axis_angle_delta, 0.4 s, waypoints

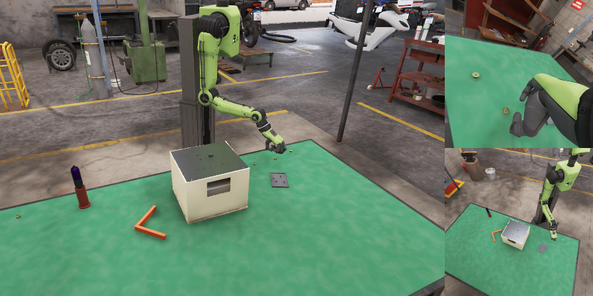R 456 -199 44, 0 0 -100, 99 -11 0, 16, tips 17 25 106, 17 69 108, 7 44 74, -10 40 66. Base. Camera 799 -1543 846, -38 78 -49, 90 44 1

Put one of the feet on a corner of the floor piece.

position: 0.2 1.2 -5.0; rotation: -0.09 0.02 1.00 2.1; thumb: 0.0 0.0 0.0; index: 0.0 0.0 0.0; middle: 0.0 0.0 -0.1; ring: 0.0 0.0 0.0
base: 0.0 0.0 0.0
